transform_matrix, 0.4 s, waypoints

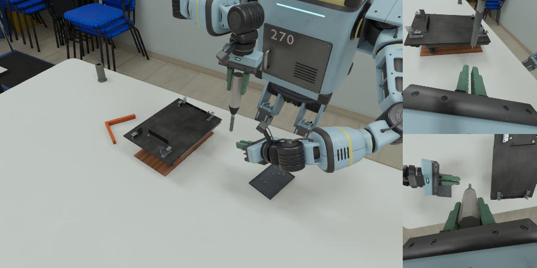R 457 -8 345, 0 0 -100, 19 -98 0, 33. L 470 46 154, -21 -85 -49, -96 29 -8, 7. Base. Camera 1107 371 826, -59 -46 -67, -63 77 3
right matrix: 0.982 0.187 -0.001 0.457 0.187 -0.982 -0.004 -0.008 -0.002 0.004 -1.000 0.345; gripper: 0.033
left matrix: -0.206 -0.955 -0.213 0.470 -0.448 0.285 -0.847 0.046 0.870 -0.079 -0.487 0.154; gripper: 0.007
base: 0.000 0.000 0.000

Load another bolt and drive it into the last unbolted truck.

right matrix: 0.983 0.186 -0.002 0.424 0.186 -0.983 -0.004 -0.079 -0.003 0.004 -1.000 0.346; gripper: 0.001
left matrix: -0.710 -0.690 -0.141 0.467 -0.433 0.586 -0.685 0.067 0.555 -0.426 -0.714 0.132; gripper: 0.008
